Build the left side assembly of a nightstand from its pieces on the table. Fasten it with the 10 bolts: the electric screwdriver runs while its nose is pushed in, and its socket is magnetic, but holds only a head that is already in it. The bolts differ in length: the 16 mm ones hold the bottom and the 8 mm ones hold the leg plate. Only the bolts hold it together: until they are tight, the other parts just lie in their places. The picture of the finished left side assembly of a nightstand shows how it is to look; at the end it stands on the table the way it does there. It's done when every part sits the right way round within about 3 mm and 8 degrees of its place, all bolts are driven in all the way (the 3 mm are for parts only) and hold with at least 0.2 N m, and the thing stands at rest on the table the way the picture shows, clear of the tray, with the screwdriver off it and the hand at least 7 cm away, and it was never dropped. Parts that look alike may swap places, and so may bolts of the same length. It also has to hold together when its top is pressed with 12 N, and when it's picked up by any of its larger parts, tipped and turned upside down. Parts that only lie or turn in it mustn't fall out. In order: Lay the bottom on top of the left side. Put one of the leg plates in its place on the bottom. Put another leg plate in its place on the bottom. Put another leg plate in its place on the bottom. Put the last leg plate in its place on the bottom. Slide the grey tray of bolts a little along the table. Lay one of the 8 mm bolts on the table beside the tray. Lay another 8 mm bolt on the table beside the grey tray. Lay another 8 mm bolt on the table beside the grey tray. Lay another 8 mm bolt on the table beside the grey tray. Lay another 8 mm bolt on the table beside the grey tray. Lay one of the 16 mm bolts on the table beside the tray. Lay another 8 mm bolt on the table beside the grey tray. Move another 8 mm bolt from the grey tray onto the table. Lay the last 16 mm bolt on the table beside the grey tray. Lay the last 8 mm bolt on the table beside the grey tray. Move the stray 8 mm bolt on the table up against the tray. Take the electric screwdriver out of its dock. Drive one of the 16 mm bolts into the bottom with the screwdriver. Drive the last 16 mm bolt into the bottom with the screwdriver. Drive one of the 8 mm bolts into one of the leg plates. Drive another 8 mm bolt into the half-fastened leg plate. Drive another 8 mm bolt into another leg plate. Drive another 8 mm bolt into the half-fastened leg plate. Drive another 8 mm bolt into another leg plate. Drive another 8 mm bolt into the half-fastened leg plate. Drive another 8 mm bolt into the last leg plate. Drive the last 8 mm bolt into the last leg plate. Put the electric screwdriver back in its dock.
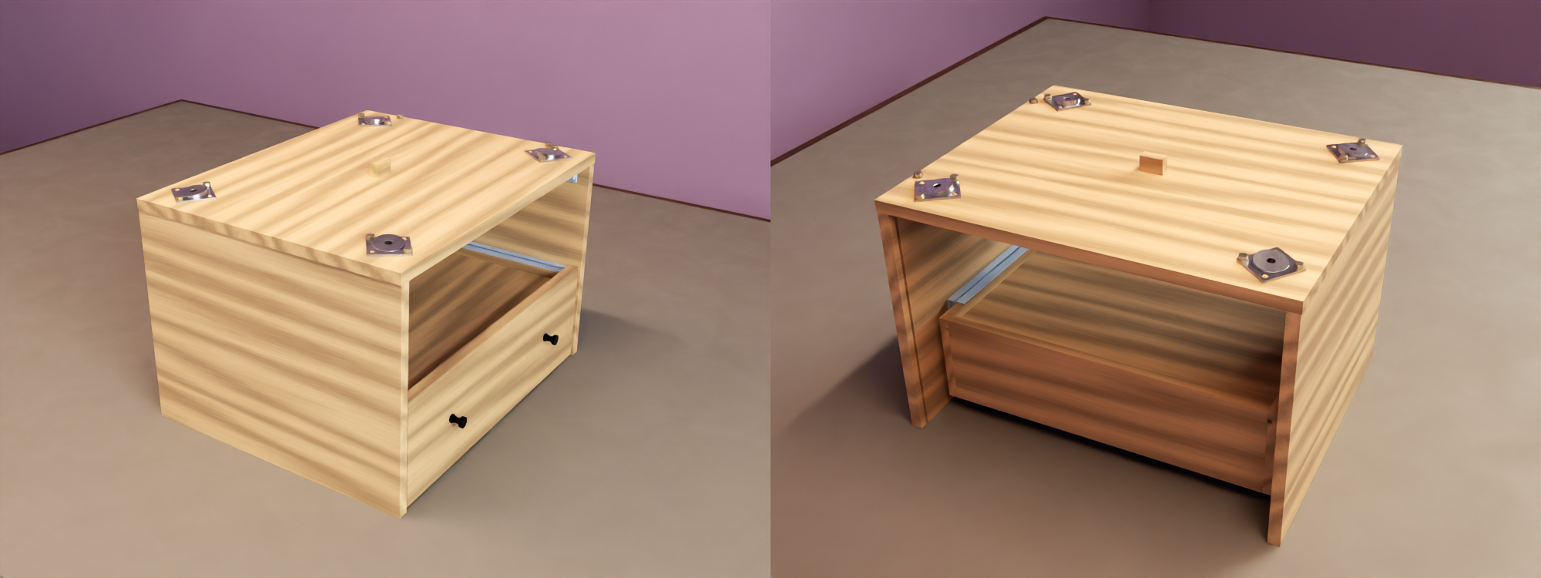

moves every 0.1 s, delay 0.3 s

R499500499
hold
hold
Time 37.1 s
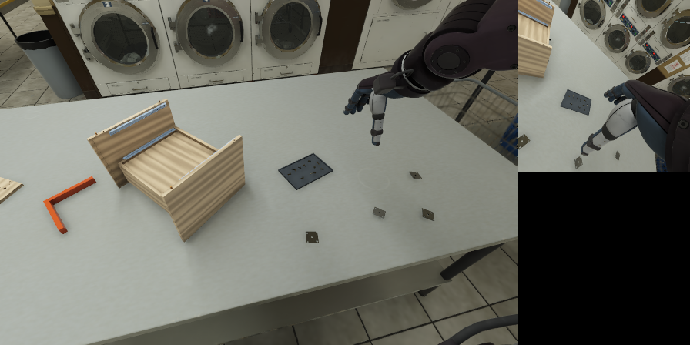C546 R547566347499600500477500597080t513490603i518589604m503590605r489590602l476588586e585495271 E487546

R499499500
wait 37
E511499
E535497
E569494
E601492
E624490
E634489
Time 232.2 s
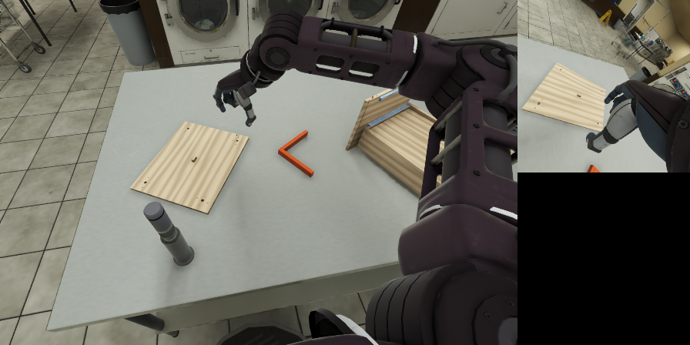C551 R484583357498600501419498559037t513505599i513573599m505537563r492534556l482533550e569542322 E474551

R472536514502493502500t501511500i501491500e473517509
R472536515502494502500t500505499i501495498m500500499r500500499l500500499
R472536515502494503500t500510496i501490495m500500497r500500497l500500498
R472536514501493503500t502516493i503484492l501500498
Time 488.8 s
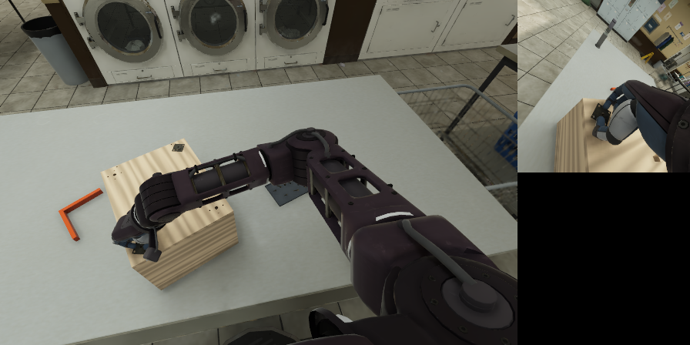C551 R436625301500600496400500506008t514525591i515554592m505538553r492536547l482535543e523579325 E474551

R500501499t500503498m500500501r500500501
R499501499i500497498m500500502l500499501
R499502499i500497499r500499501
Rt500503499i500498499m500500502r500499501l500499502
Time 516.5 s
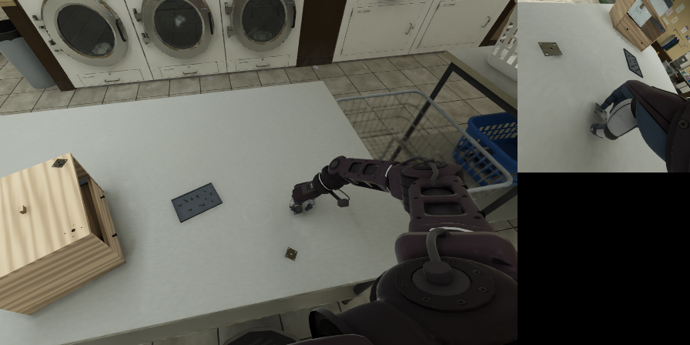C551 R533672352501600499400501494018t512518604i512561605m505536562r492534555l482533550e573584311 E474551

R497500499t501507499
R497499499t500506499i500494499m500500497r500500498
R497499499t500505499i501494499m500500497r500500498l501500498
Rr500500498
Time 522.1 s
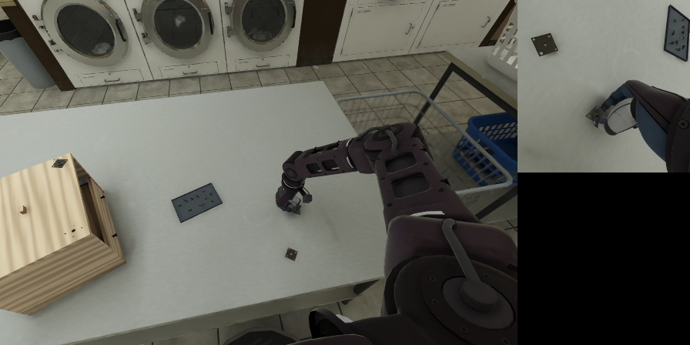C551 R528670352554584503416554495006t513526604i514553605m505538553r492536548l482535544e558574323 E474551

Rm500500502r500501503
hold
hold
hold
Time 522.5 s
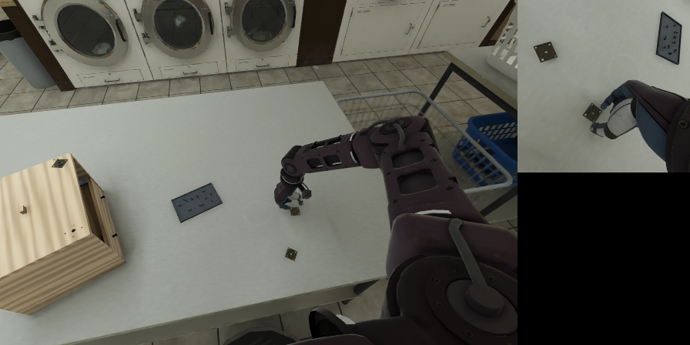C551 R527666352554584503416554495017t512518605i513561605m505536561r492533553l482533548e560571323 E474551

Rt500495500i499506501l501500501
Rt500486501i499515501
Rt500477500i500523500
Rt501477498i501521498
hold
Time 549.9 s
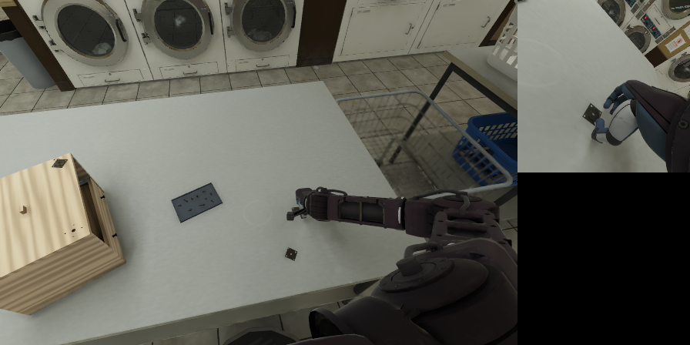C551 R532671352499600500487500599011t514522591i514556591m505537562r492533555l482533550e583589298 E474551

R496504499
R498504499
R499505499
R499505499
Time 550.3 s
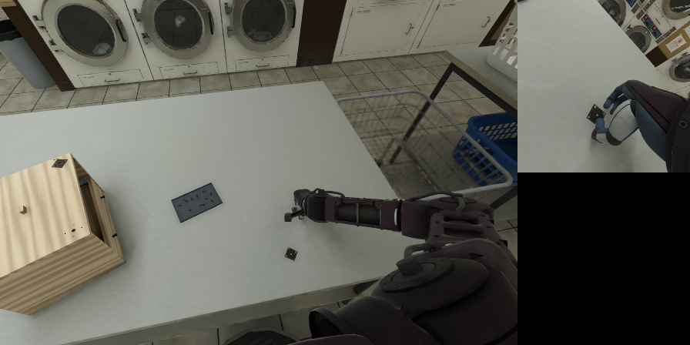C551 R530673352499600500487500599011t514522591i514556591m505537562r492533555l482533550e581591297 E474551

R499503499
R499502500
R499502500
R499502500
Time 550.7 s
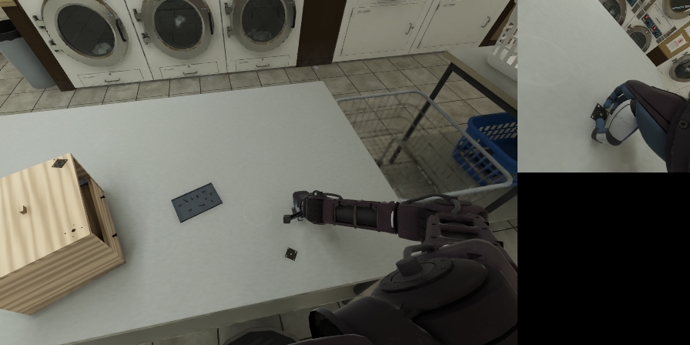C551 R530675352499600500487500599011t514522591i514556591m505537562r492533555l482533550e580593297 E474551

R499502499
R500502499i500501501
R499500500
hold
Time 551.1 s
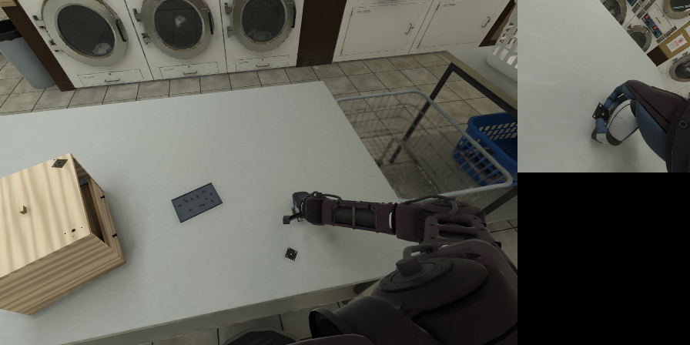C551 R530676352499600500487500599011t514522591i514556591m505537562r492533555l482533550e580593297 E474551

R500500500
R500500499
hold
Ri499501501
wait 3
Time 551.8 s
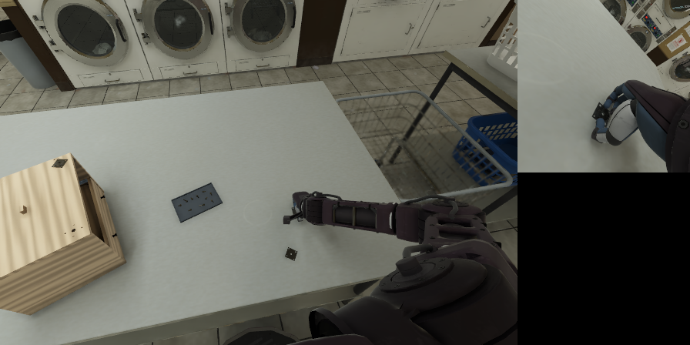C551 R530676352499600500487500599011t514522591i514556591m505537562r492533555l482533550e580593297 E474551

R500501500
R500502500t500501500i500499500
Rt501504499i501496499m500500499r500501499l500500499
R499502499t501508497i501493497m500500497r500500498l500500498
R499502499t501510496i501491496r500500497
R499502499t501508497i501492497m500500497l500500498
Rt501509497m500500497r500500498l501500498
R499503499i502491497r500500498
Rm500500497r500500498l500500498
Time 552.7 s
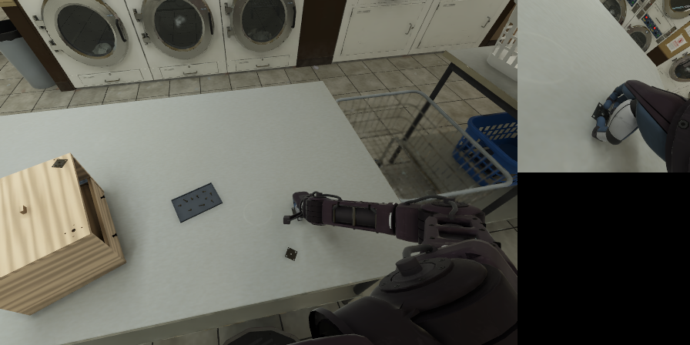C551 R530676352499600500487500599008t514525590i515555590m505537559r492534553l482533548e580593297 E474551

Rr500500498
Rm500500498r500500498l500500498
Rm500500498r500501498l500501498
R498502499m500501498
hold
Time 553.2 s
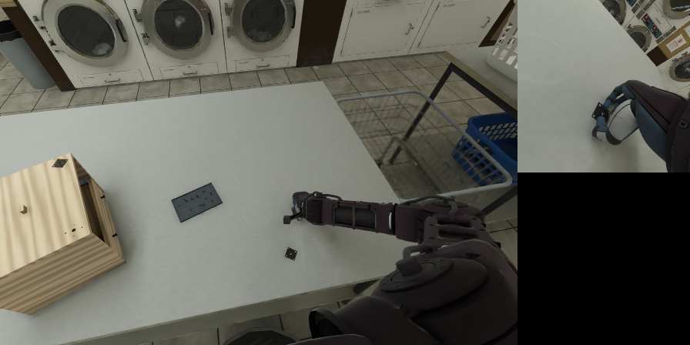C551 R530676352499600500487499599008t515525590i515555591m505537555r492533550l482533545e580593297 E474551

Rr499501499l500501499
R498503499
hold
Rr500501499
hold
R498502499
hold
Ri501491496
hold
Rt501509496
Re496528469
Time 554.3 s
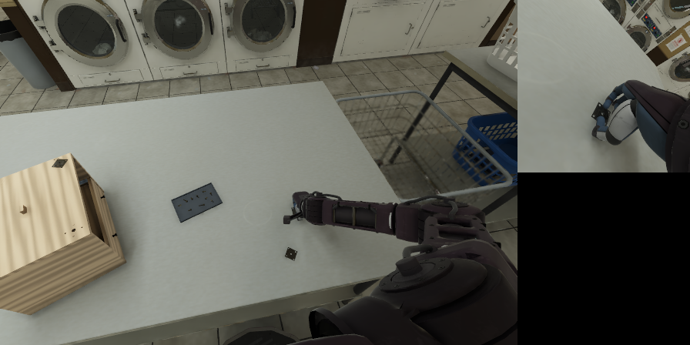C551 R530676352499600500487500599008t515525590i515555591m505538553r492536547l482535543e580593297 E474551

hold
R504500498
R502495499
R500492500
R499490500
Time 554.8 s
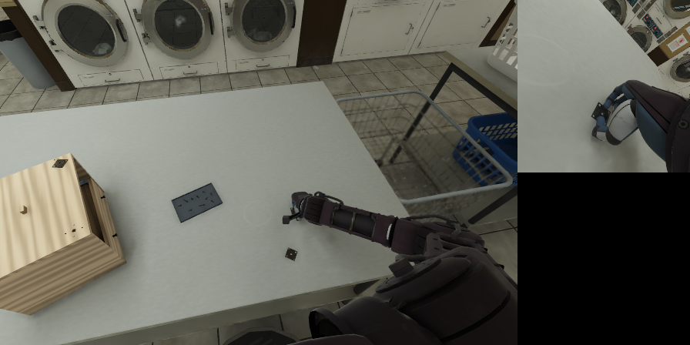C551 R529676352499600500487500599008t515525590i515555591m505538553r492536547l482535543e579600290 E474551

R499492500
hold
hold
hold
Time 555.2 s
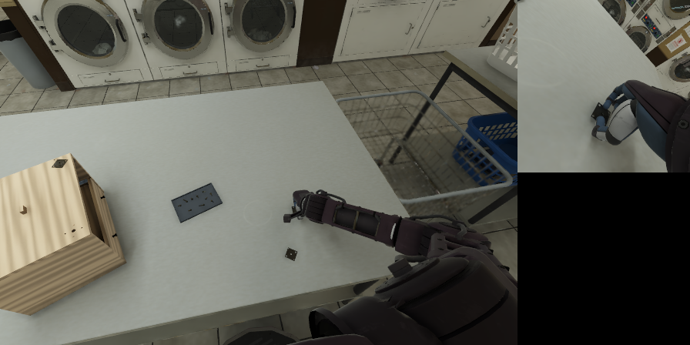C551 R530673352499600500487500599008t515525590i515554591m505538553r492536547l482535543e580599290 E474551

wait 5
Rt500509496
hold
hold
hold
hold
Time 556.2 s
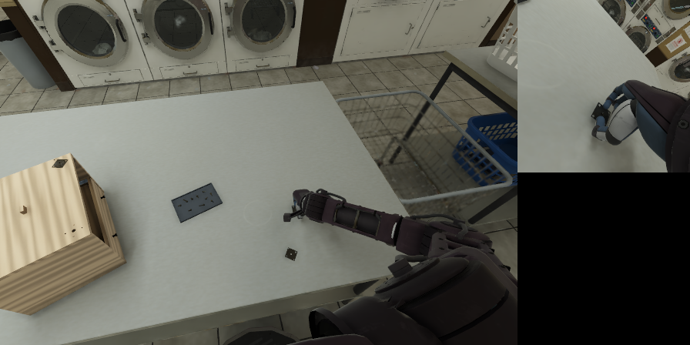C551 R530673352499600500487500599008t515525590i515554591m505538553r492536547l482535543e581599290 E474551

hold
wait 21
Re502494506
Re503488513
Ri501492497e503484517
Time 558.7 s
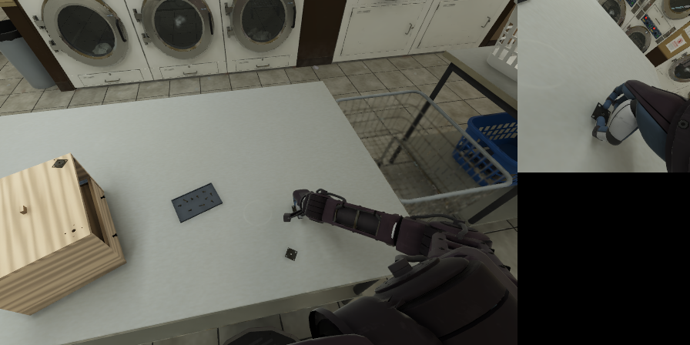C551 R530673352499600500487500599008t514525590i515554591m505538553r492536547l482535543e581599290 E474551

Re501483517
Rt501510495i501490496e500484517
Re499484516
Re498485515
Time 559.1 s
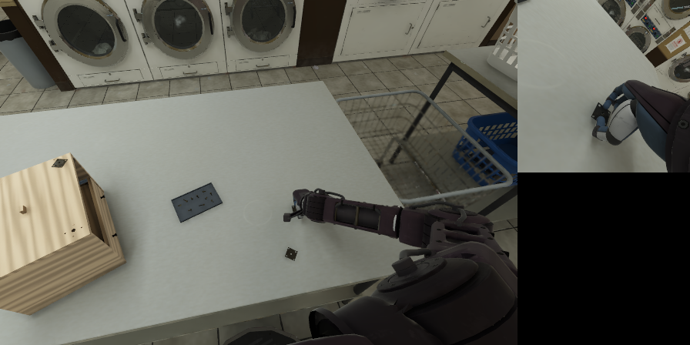C551 R530672352499600500487500599008t514525590i515554591m505538553r492536547l482535543e581594294 E474551

Re497486515
Re496487514
Re496488512
hold
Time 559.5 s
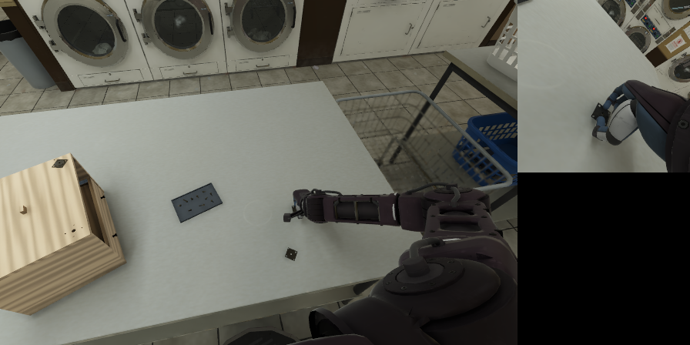C551 R530673352499600500487500599008t514525590i515554591m505538553r492536547l482535543e581588301 E474551

hold
hold
hold
hold
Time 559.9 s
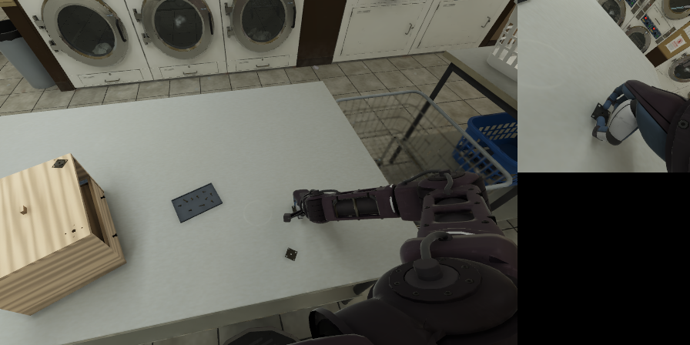C551 R530673352499600500487500599008t514525590i515554592m505538553r492536547l482535543e579584305 E474551

hold
R500498499
R499483499
R499465498
R499454498
R499452498
R499452499
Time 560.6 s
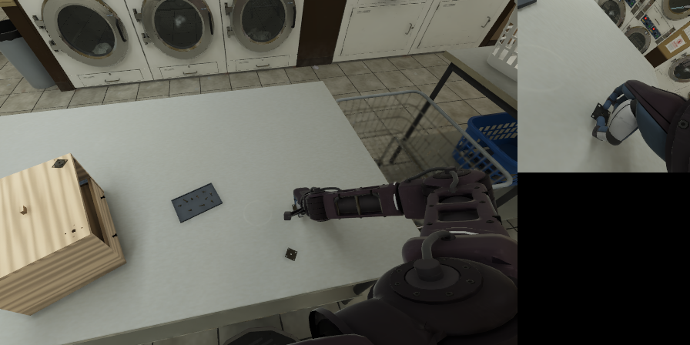C551 R530668352499600500487500599008t514525590i515554592m505538553r492536547l482535543e580582305 E474551

R498452499
R498452499
R498453499
R498453500i502490495
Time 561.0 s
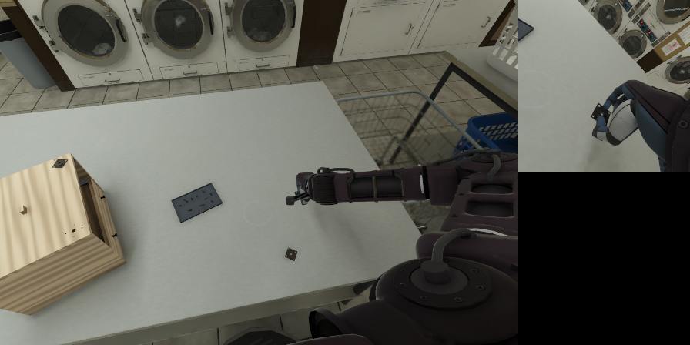C551 R529648351499600501487499599008t514525590i515554592m505538553r492536547l482535543e587572305 E474551

R498453501
R498452500
R499454499
R500470499
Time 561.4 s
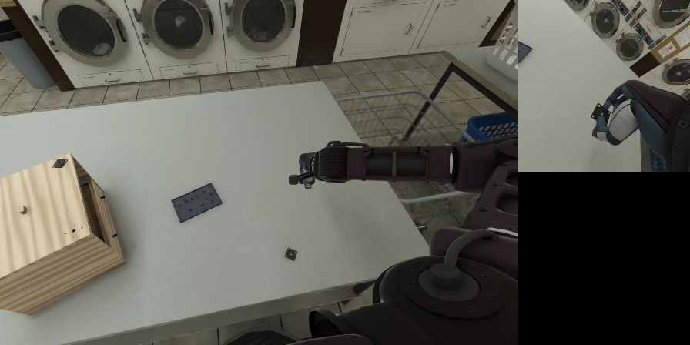C551 R529628351499600500487499599008t514525590i515554592m505538553r492536547l482535543e592563303 E474551

hold
R499498500
hold
Rt501510496
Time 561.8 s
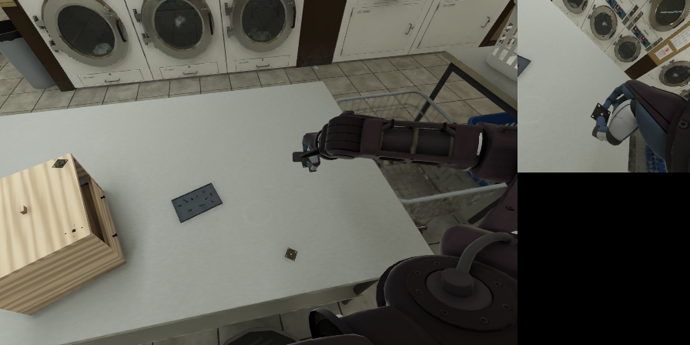C551 R529613351499600500487500599008t514525590i515554592m505538553r492536547l482535543e594556301 E474551

hold
R499500499
B500504500
B501510500
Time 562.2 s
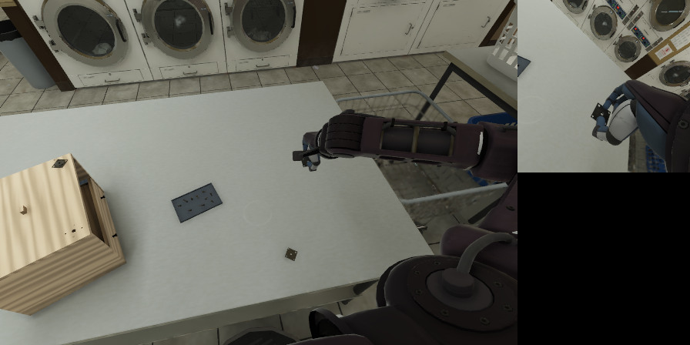C551 R529613351499600500487500599008t514525590i515554592m505538553r492536547l482535543e594556301 E474551

B502516500
B503521500
B503527500
B503532500
